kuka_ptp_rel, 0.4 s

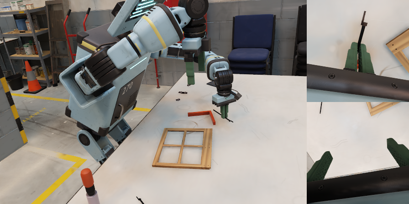R joints 145 41 -89 76 -72 115 -140, 529 -291 452, 0 0 -100, 0 100 0, 110. L joints 100 32 -89 92 -103 84 17, 526 155 63, 0 1 -100, -69 -73 0, 5. Torso joints 416. Base. Camera 775 -1096 755, -41 81 -42, 91 41 -11

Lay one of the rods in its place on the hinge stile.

L: PTP_REL {A1 -0.31, A2 -10.26, A3 -1.82, A4 -0.72, A5 -1.25, A6 0.45, A7 -9.19}
